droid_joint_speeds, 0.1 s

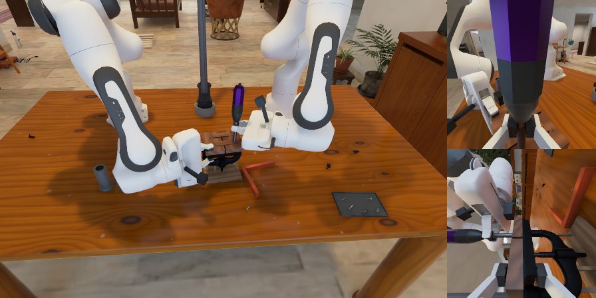R joints 2 40 19 118 79 82 -65, 477 10 133, -40 92 0, 0 0 -100, 34. L joints -7 19 15 138 78 90 18, 434 98 205, -31 -95 -1, -95 31 -10, 10. Camera 1118 3 669, -78 6 -63, 7 100 1

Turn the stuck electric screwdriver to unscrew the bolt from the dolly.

[0.00, 0.00, 0.00, 0.00, 0.00, 0.00, 0.00, 1.00, -0.02, -0.24, 0.05, 0.39, 0.66, -0.22, -0.19, 1.00]
